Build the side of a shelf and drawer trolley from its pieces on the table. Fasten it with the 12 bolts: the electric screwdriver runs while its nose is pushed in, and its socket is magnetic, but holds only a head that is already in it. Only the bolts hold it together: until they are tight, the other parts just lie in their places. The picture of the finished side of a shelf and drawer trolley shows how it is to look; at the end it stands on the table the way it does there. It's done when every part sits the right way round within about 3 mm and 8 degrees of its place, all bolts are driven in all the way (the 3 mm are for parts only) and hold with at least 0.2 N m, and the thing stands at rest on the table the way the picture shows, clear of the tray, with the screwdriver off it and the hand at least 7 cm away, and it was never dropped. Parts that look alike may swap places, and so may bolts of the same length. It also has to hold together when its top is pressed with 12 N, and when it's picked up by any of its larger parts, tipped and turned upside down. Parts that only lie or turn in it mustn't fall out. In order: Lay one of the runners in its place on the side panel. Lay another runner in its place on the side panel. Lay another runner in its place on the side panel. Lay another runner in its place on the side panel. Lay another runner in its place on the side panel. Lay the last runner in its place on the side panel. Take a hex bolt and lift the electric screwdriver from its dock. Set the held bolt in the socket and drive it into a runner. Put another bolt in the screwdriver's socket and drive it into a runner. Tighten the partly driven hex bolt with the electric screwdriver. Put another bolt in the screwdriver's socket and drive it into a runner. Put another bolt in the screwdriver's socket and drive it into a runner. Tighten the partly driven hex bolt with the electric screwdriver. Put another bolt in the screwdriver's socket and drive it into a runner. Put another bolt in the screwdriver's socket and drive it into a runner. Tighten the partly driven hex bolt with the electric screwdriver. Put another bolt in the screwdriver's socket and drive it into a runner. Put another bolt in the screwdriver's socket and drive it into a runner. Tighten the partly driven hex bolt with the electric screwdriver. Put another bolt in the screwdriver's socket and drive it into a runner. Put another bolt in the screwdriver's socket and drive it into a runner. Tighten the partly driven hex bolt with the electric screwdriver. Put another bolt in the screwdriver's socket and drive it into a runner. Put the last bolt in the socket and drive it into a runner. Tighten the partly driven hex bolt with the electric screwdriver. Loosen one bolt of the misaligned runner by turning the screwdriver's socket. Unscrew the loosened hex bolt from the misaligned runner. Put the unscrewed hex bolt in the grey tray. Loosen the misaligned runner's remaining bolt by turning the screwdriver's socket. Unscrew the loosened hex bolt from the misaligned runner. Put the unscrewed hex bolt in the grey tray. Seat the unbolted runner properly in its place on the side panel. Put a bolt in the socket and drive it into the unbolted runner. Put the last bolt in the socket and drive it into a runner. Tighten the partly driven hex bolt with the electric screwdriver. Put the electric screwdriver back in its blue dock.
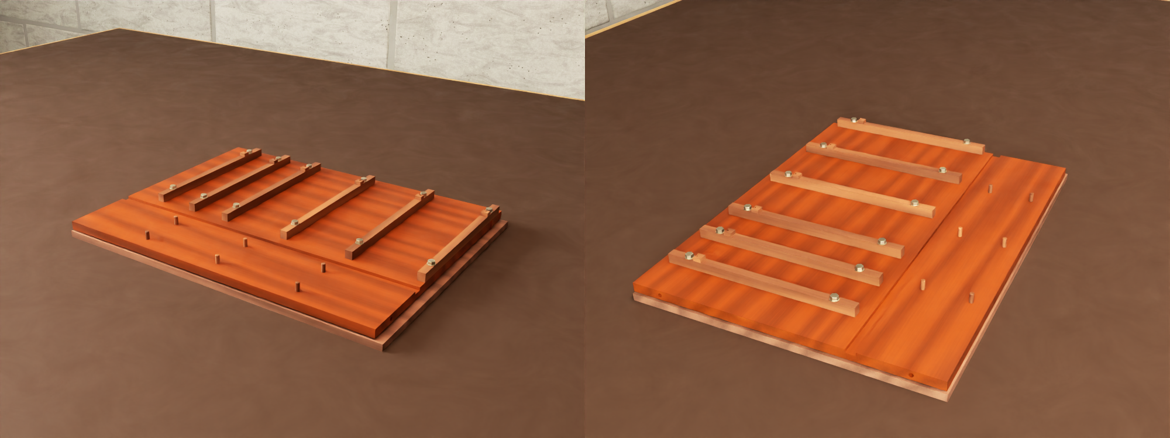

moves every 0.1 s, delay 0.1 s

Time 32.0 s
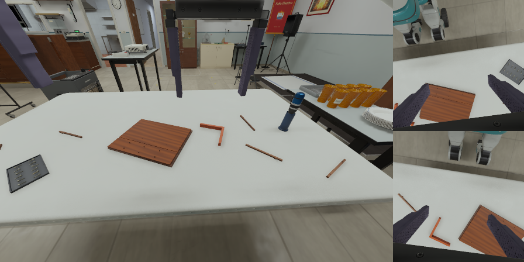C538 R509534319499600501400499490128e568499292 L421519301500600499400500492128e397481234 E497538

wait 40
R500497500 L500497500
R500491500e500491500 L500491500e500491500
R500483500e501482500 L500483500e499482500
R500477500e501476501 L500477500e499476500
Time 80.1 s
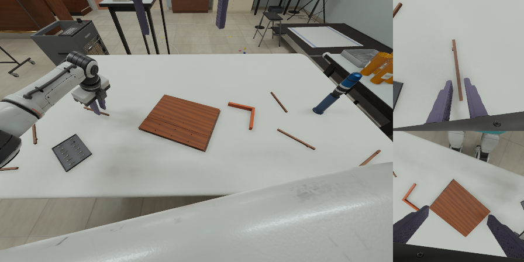C555 R495528322499600501403499476128e558493304 L384618357459590513531501595026e400556274 E488555

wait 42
L500502500
L500506500
L500508500500501500500
L500508500
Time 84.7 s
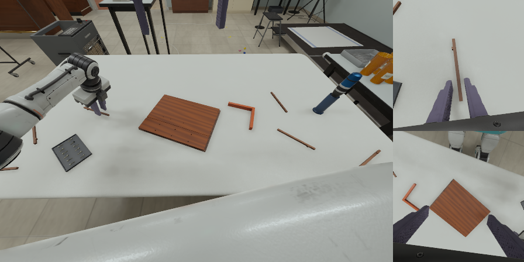C555 R495528322499600501403499476128e558493304 L384620357459590513531501595026e400557274 E488555

L500506500
L500503500
L500501500
L500501500500500500474
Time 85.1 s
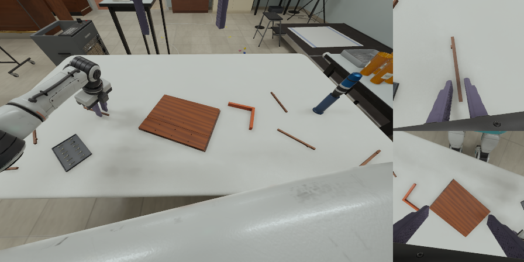C555 R495528322499600501403499476128e558493304 L384622357459590513532501595026e401558274 E488555

L500500500
hold
hold
hold
hold
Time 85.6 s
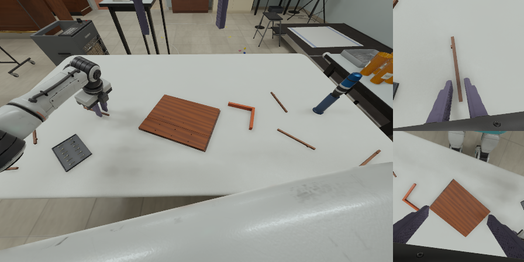C555 R495528322499600501403499476128e558493304 L384622357459590513532501595018e401558274 E488555

hold
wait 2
L500498500
L500496500
L501494499
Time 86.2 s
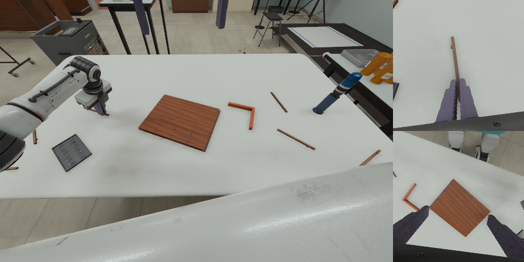C555 R495528322499600501403499476128e558493304 L384622357459590513532501595007e401558274 E488555

L501493499
L500495500
L500498500
hold
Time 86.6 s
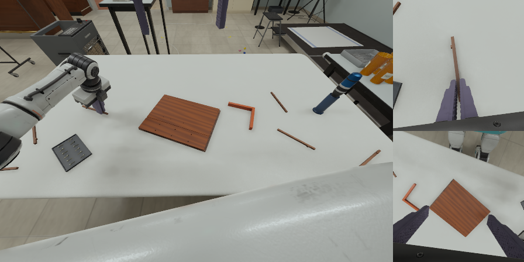C555 R495528322499600501403499476128e558493304 L384619357459590513532501595007e400557274 E488555

hold
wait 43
R500501500 L500497500
R500503501499502500500 L500489501
R500505502499504501497e503498498 L501479500501501500500
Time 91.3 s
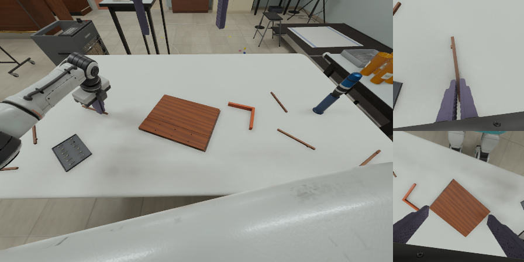C555 R495528322499600501403499476128e558493304 L384619357459590513532501595007e400556274 E488555

R501506502499505501500 L505470498500504500500
R502506502499505501500e505497498 L511469497500508500500e489486495
R502508504498507501507e506496497 L518479497500513500500
R502510505497509501490e506496497 L522492496500517501500
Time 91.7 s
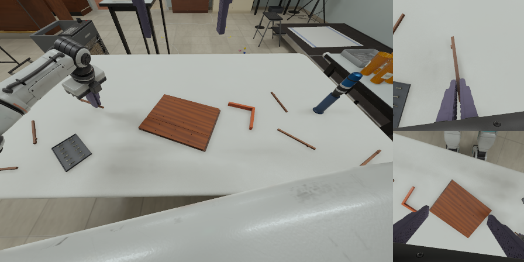C555 R495530323498600499402498482126e559492304 L387607357460590517538500592007e396552272 E488555

R502512505497509501492e507496497 L523497496500518501500
R502512505498509501500 L524498496500518501500
R503512506497510502500e507502501 L525498496501518502500
R503513507497510501493 L525499497501518502500
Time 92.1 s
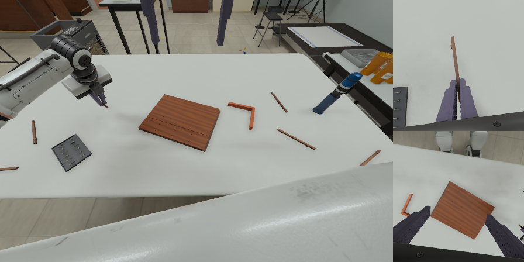C555 R496535325496600495400496496115e562491303 L397604355464589528561500579007e391552267 E488555

R502512506497510501500 L525499497501518503500
R501512505497510501482 L524498497501518503500
R502512506497510501500 L524497498502518504500
R502513506497510501500 L525497498502518504500
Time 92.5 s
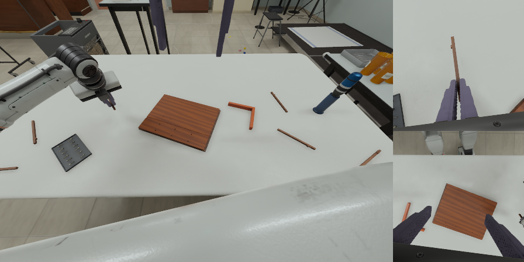C555 R496541327494599491401495512111e564493304 L408603353469587539581503559007e388553264 E488555

R502513505496510500500 L525499498502517505500
R502513505496509500491 L526499499503517505500
R502513505497509501500 L526498500503517505500
R503512505497510501500 L525498501503517506500
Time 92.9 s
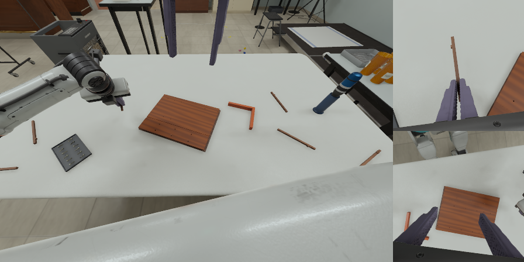C555 R497546330492599486404496528090e566496306 L419602352474583550593508535007e387553263 E488555

R503512506496510500500 L526498503503517506500
R502513506496510500492 L526498504503517507500
R502513506497510500500 L526497504504517507500
R503513505497510499491 L526496504505516507500
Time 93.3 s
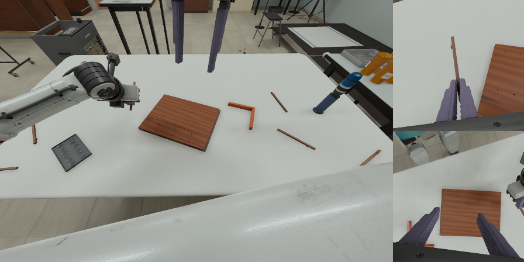C555 R497552332489598483409497542082e567499308 L430602353481578559598517510007e388554263 E488555

R502513505496510499500 L526496504505516508500
R502513505496509500500 L526496504505516508500
R502513506496509500500 L526496503505515509500
R502512506496510499491 L525496502505515509500
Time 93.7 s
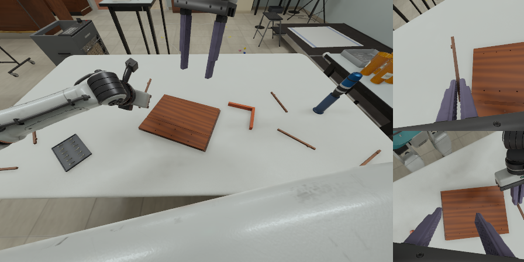C555 R498558334487597479417501556073e568503310 L441600354487572569595529487007e389553265 E488555

R502512506496510499500 L525496500505515509500
R502512505496509499500 L524496498506514510500
R503512505496509500500e501504502 L524496497506514510500
R503513505496510499491 L524496495506514510500
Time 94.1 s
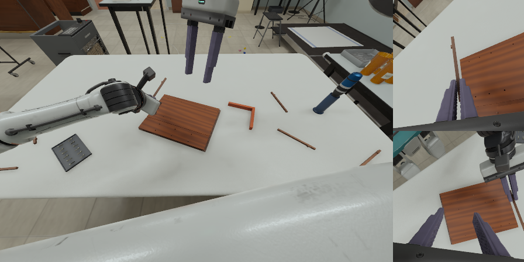C555 R498563337485596475426506567064e568506311 L452599355493564576584545470007e392553268 E488555

R503513505496510499500 L524496493507514510500
R502513506496509499500 L524496492507513511500
R503512507495509499500 L523497491507513511500
R502512506495509498491 L523497489507512511500
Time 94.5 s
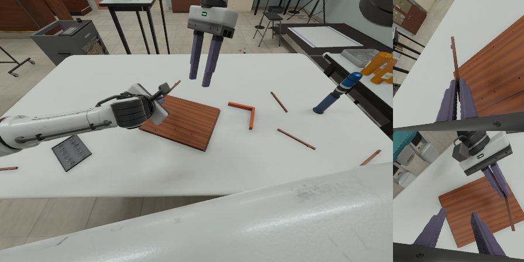C555 R499568340482594471437512577055e569509312 L462597352500556583568561459007e394553270 E488555

R502512506496509498500 L524497488508512512500
R502513505496509498491 L524497487508511512500
R502513505495510499500 L524497486508511512500
R502512506495509499500 L523497486508511512500
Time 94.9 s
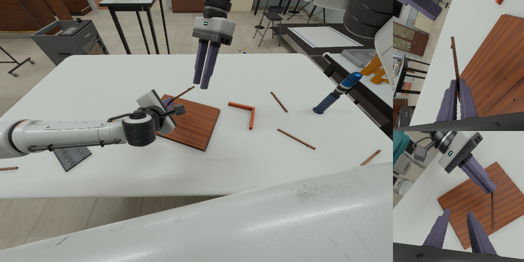C555 R500574342480592467449519584037e567513314 L472596347507547588547577456007e397553273 E488555

R502512505496509498500 L523497486508511512500
R501513504496509498492 L523497487509510512500e515496511
R501514503496508498500 L522496489509508512500e519490513
R500514502496506498500 L519497491507507510500e518487512
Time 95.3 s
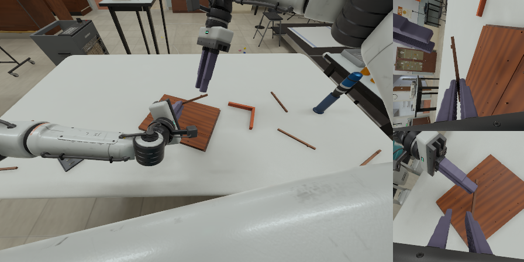C555 R500579345478590463462527589029e566517315 L482594341513537592524589461007e402551277 E488555

R499514500497505499500 L513498493505505507500
R498515498498504499495 L507500496503503504500
R498512497499503499500 L504499498
R498511497
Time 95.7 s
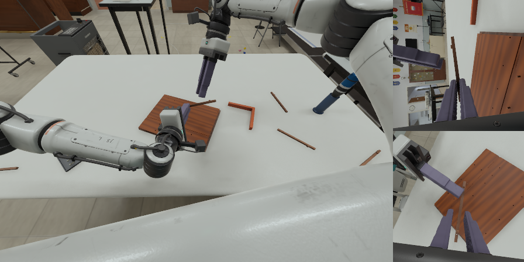C555 R500586345477589460470532590024e565521316 L488594339517531594510594467007e408549280 E488555

R498510497
R498508497
hold
hold
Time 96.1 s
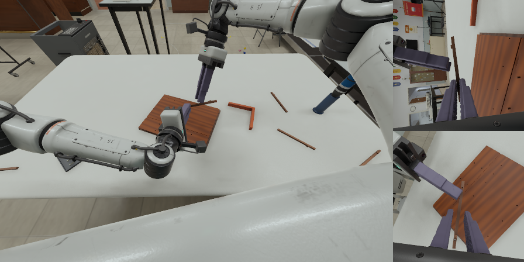C555 R499590344477589460471533590024e566522317 L489594338517531594510594467007e408549280 E488555

hold
hold
R500500500
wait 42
R500501499
R499504499499500500500
R498506498
R498506497
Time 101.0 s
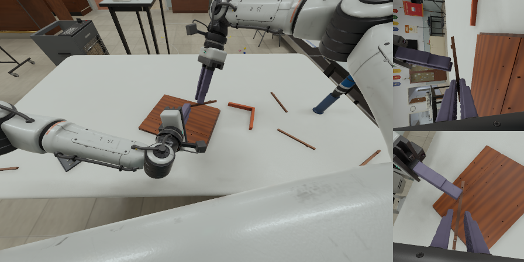C555 R499591343477589460471533590024e566523317 L489594338517531594510594467007e408549281 E488555

R499504498
R499502499500501500500
hold
hold
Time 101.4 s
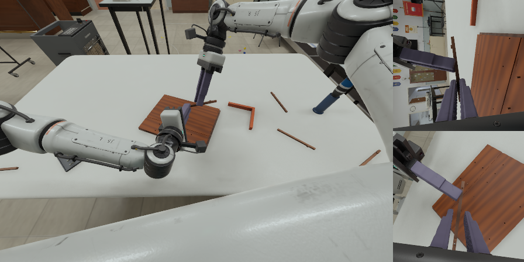C555 R498593342476588460472533590024e566524317 L489594338517531594510594467007e408549280 E488555

R500500501500500500476
hold
R500500500
hold
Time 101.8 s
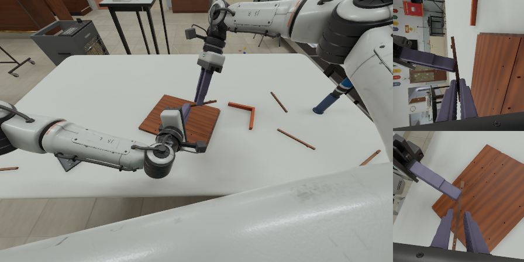C555 R498593343476588460472534590014e566524317 L489594338517531594510594467007e408549280 E488555

hold
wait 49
L500500500500500501519
hold
L500500500500500500500
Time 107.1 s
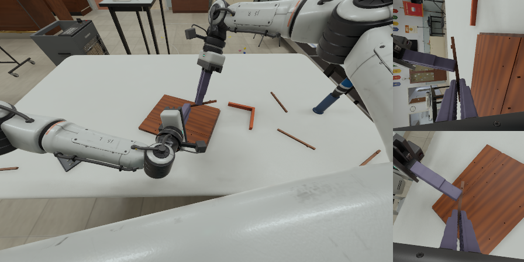C555 R498593343476588460472534590006e566524317 L489594338517531594509594467007e408549280 E488555

hold
hold
hold
hold
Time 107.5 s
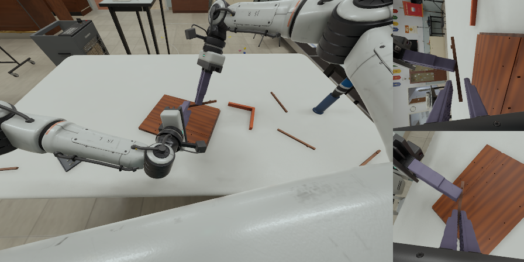C555 R498593343476588460472534590006e566524317 L489594338517531594509594467026e408549280 E488555

L498498494
L496496487
L486495487499498498500
L473496492497495494500
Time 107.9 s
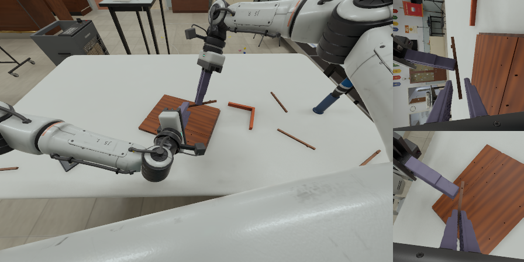C555 R498593343476588460472534590006e566524317 L488593336517531594509594467026e407549280 E488555

R501501500500498500500 L461498504495493491500
R503503500501495501500 L455501515494492490500
R506506500503492503500 L453504521494491490500
R509508500504489504500 L453505522495490490500
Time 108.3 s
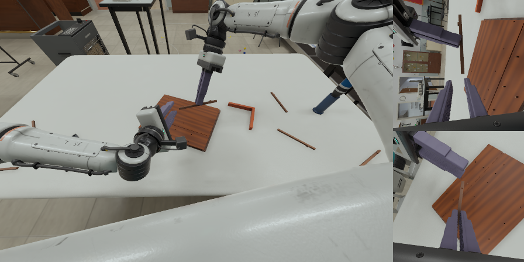C555 R499594343477589459469533589006e566524317 L472592336512535593524590463026e394547272 E488555

R511509501505487504500 L453504522495490490500
R511510500506485504500 L453505522495491490500
R512510500506484504500e507500499 L453506522495490489500
R512510500505484504500 L454507521496490489500
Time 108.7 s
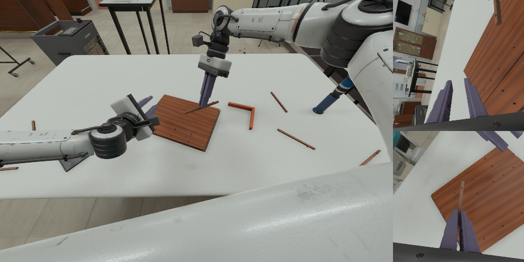C555 R503598342479590462450523583006e570526317 L451594345504541591543581461026e383544260 E488555

R511509501505485504500 L454508519496490490500
R511510501505484504500 L453507517496489490500
R511510501505484504500 L451506513496488490500
R511510500505484504500 L449506509496488490500
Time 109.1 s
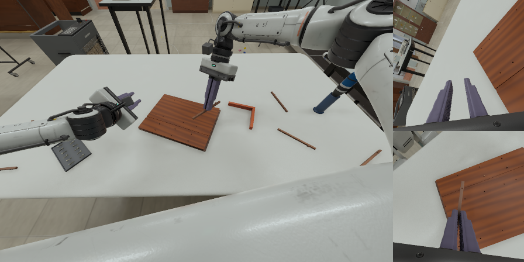C555 R509602343482592464429513570006e573526316 L431597354497547588562570465026e377543252 E488555

R511510500505484504500 L447505504496488490500
R511510500504484504500 L447506498497487489500
R511510501504485503500 L448507492497487489500
R511510501504486503500 L450507486497487490500
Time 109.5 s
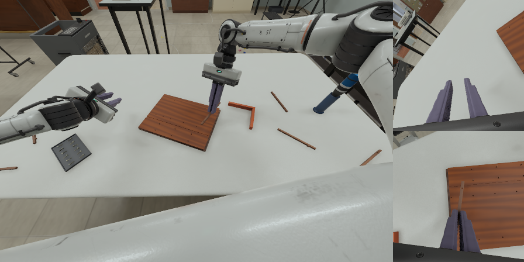C555 R515606343485593467414504550006e577528316 L408599355489552584579557475026e372542243 E488555

R508515501503488503500 L452505481498487491500
R506520501502492502500e500507501 L454505478498486491500
R504521501501496500500 L454506478498486490500e493495474
R501517501501498500500 L453506479499486490500
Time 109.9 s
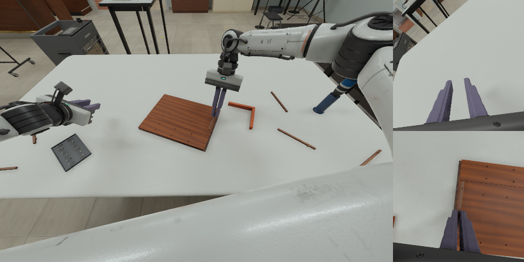C555 R519613343486594468406498534006e579531316 L387602347480558579590543491026e368541231 E488555

R500511500 L453506480499485491500
L454506481499485491500
L455505482499485491500
L456506482500485491500
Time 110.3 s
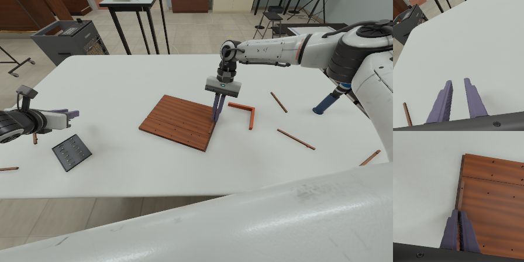C555 R519619343487594469405498532006e578534316 L367605337473562573595529511026e366541220 E488555

L457506484500484491500
L458506485500484492500
L459505485501484492500
L460505486501484492500
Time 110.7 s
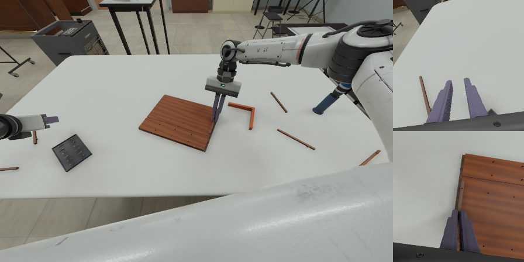C555 R519619343487594469405498532006e578534316 L348608330465566566593515534026e366541216 E488555

L460505486501484493500
L461506485501485494500
L468511487501487495500
L476517491501490496500
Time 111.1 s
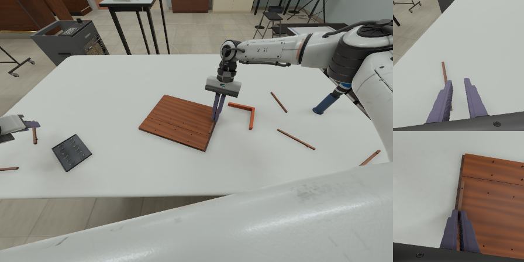C555 R519619343487594469405498532006e578533316 L331610323458569558583504556026e366541214 E488555

L487519496501495498500
L495517498500498500500
L500511500
hold
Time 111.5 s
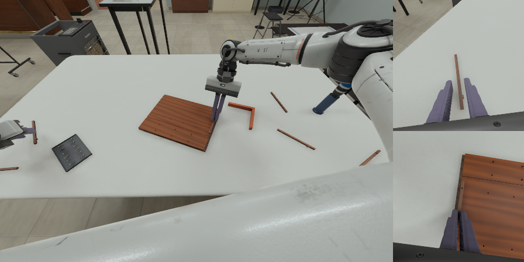C555 R519619343487594469405498532006e578533316 L324617321455570555577500563026e366543216 E488555

hold
hold
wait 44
R500501500 L499503500
L498506500
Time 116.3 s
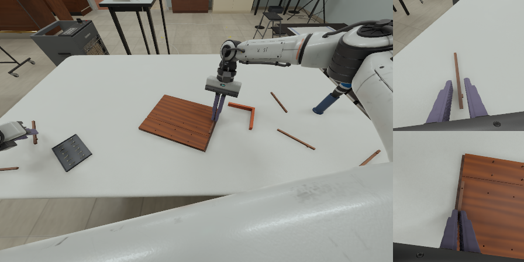C555 R519619343487594469405498532006e578533316 L325619321455570555577501564026e366543217 E488555

R500502500 L499508500501500500500e500499504
R499502500 L500508501501500500474
R499502499 L500504501
R500502499
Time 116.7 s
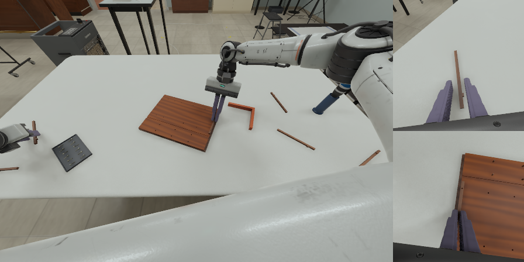C555 R519620343487594469405498532006e578534316 L324622321454570555577500564026e366543218 E488555

hold
hold
R500501500
hold
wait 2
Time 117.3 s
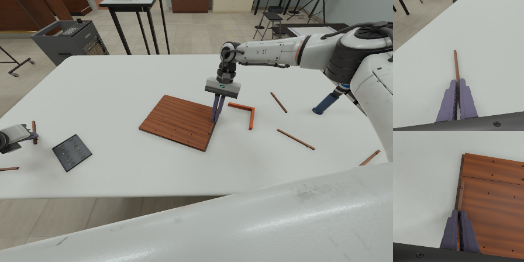C555 R519620343487594469405498533006e578534316 L324622321454570555577500564006e366543218 E488555

L500498500
L500496501
L500494501
L501493500
L501495500
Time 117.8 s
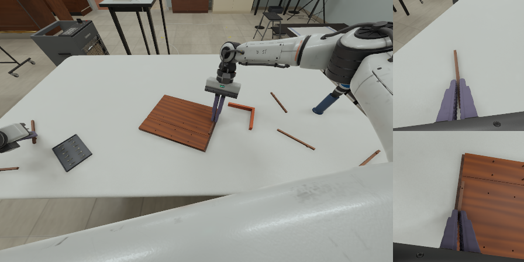C555 R519620343487594469405498533006e578534316 L324621321454570555577500564006e366543218 E488555

hold
hold
hold
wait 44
R500501500500500500515 L500496500
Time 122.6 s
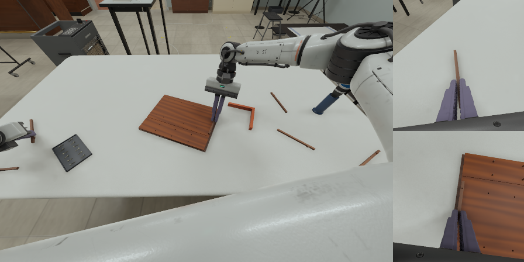C555 R519620343487594469405498532006e578534316 L324619321454570555577500564006e366543218 E488555

L499488500
L502479500
L508471501499501498500
L520471502498504496500
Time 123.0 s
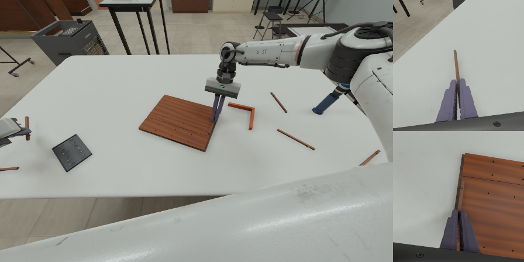C555 R519620343487594469405498532016e578534316 L325613321455570555577500563006e366541216 E488555

L536480502497507492500
L548489502496508490500
L554493502496509489500
R500496500 L556495501496510488500
